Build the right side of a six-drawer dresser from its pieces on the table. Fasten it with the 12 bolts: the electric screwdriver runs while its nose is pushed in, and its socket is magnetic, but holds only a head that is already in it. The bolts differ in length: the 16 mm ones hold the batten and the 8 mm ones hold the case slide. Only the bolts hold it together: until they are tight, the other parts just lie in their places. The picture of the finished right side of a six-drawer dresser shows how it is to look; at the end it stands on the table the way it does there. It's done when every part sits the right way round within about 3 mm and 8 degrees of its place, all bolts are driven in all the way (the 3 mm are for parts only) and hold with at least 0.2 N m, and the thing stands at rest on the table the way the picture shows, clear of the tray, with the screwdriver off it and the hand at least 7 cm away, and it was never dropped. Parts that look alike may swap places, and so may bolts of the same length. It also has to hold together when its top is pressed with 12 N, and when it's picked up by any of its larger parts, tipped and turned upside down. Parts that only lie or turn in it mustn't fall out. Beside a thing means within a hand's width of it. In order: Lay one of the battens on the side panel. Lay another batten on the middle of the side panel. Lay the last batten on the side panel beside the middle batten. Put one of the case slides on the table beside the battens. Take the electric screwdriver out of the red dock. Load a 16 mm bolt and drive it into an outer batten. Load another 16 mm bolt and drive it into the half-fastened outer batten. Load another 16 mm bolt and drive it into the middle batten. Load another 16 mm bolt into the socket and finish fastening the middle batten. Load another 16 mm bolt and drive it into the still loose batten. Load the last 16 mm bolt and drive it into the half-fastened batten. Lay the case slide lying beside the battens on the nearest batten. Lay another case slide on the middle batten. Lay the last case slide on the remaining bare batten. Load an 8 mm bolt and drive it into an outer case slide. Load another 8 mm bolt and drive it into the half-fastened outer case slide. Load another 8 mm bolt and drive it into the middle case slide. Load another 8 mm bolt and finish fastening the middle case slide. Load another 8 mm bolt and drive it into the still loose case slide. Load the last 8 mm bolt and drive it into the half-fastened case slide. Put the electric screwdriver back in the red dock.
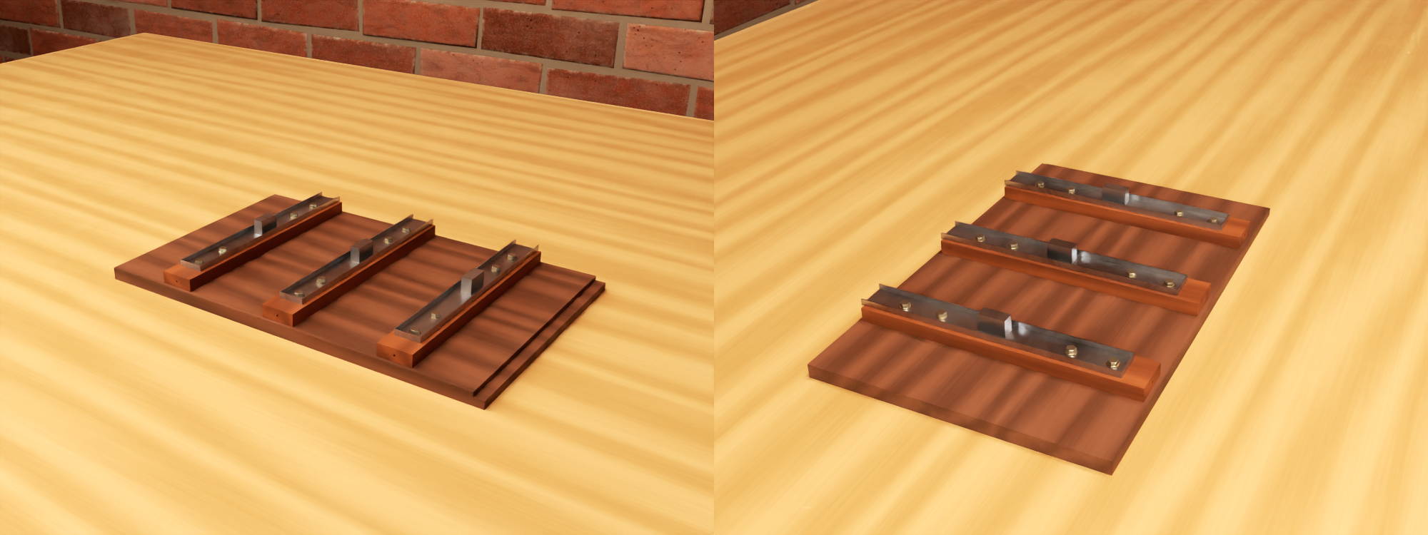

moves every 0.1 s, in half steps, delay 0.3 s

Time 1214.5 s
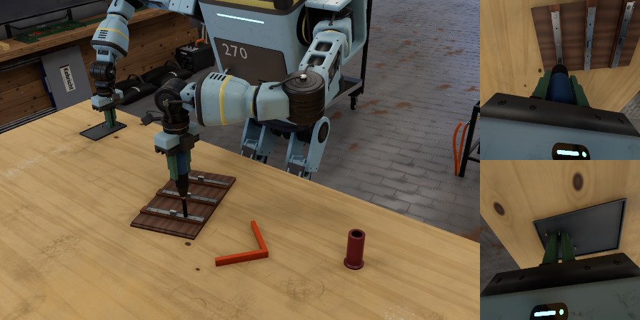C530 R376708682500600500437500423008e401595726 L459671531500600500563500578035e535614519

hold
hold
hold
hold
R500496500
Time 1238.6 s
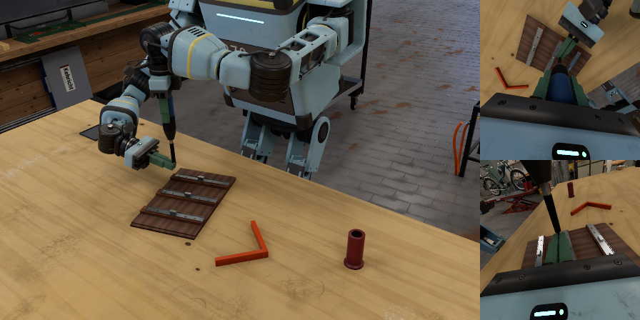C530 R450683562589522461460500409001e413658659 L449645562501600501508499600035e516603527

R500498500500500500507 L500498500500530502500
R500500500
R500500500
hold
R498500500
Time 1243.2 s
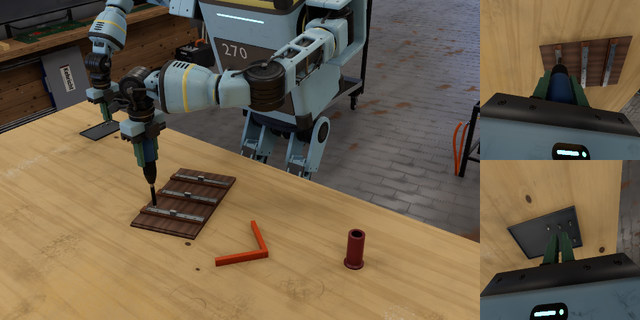C530 R372702684500600500569500573007e402589726 L437666540500600501563500578035e514611530

hold
hold
hold
hold
hold
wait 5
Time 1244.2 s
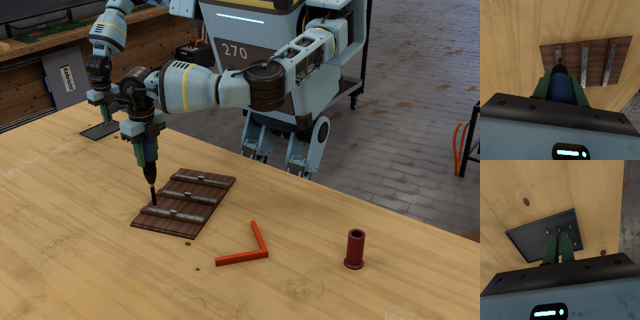C530 R372703685500600500569500572007e401590726 L437666540500600501563500578035e514611530

hold
hold
hold
hold
hold
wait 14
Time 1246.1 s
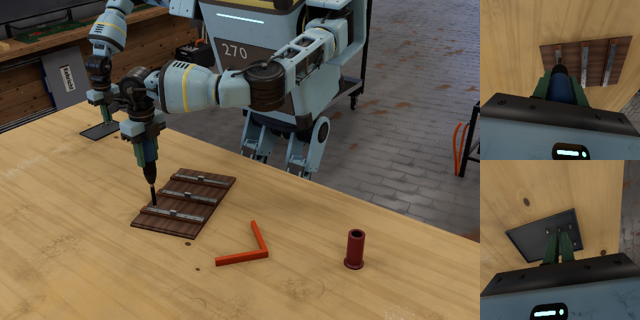C530 R372703685500600500569500572007e401590726 L437666540500600501563500578035e514611530

hold
hold
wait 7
L504498498
L506500494
L508502494
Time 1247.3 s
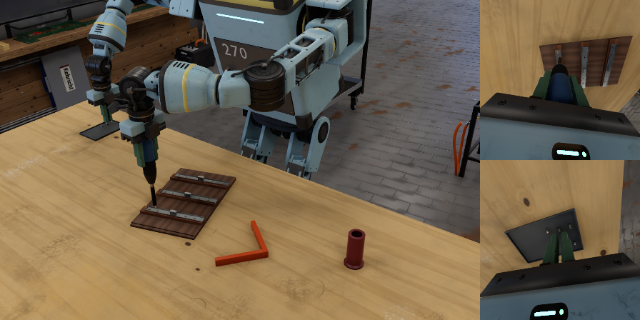C530 R372703685500600500569500572007e401590726 L437666540500600501563500578035e514611530

L506504494
L504504496e502496496
L502504498
R500500500 L502504500
L502506500
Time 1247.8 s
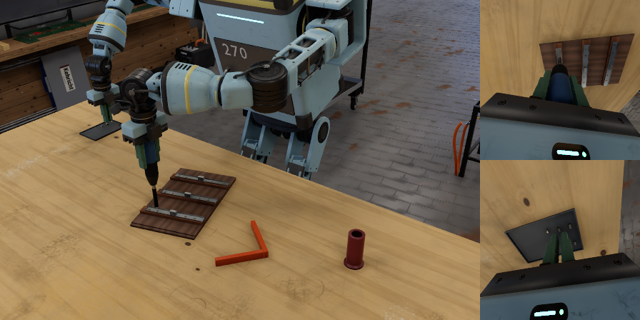C530 R372703685500600500569500572007e401590726 L439667539500600501563500578035e515611529

hold
L500500500
hold
L500498500
hold
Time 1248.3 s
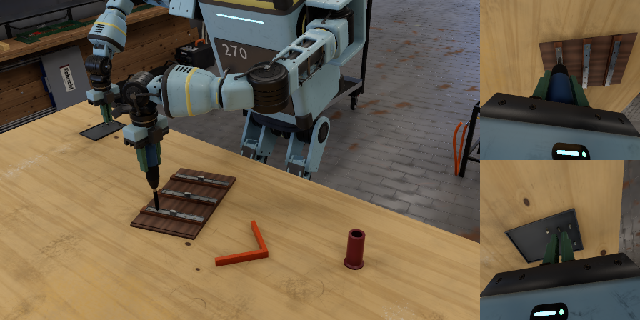C530 R372703685500600500569500572007e401590726 L439669539500600501563500578035e516611529

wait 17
L502500502
L504502504
L502504502
L496504500
L494504496
L502502496
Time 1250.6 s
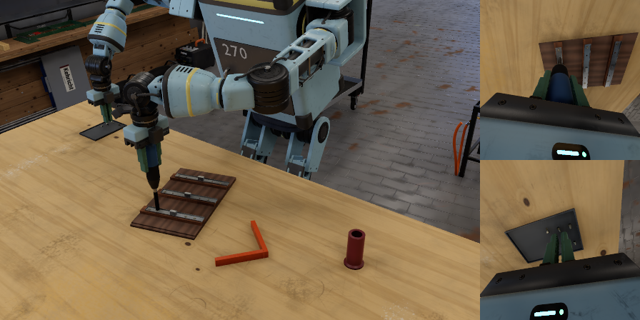C530 R372703685500600500569500572007e401590726 L439669539499600500563500578035e516612528

L508502500
L500502504
L494502502
L498502496
L502502494
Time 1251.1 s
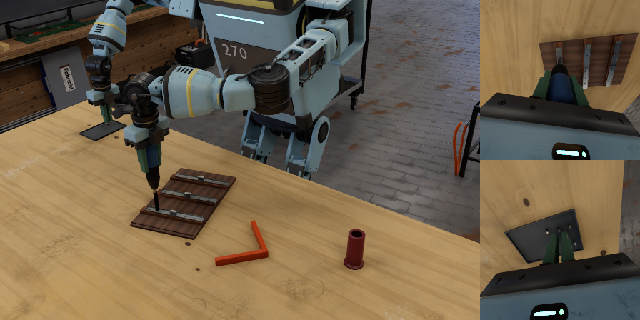C530 R372703685500600500569500572007e401590726 L439670539499600500563500578035e516612528

L502502500
L500502506
L496502500
L494502494
hold
